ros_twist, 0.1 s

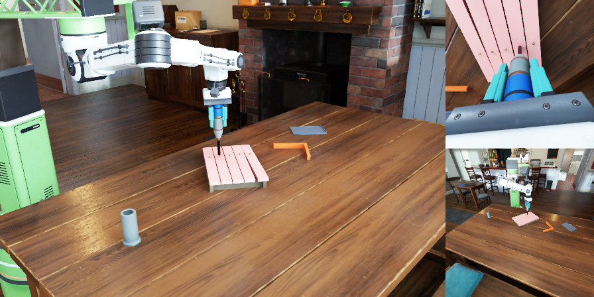R 702 200 167, 0 0 -100, -85 -52 0, 35. Base. Camera 1328 -1084 625, -40 84 -36, 91 42 -3

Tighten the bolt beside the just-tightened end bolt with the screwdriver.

twist: {linear: {x: 0.000, y: 0.000, z: 0.000}, angular: {x: 0.00, y: 0.00, z: 0.00}}
gripper: {position: 0.000}
cmd_vel: {linear: {x: 0.000, y: 0.000}, angular: {z: 0.00}}
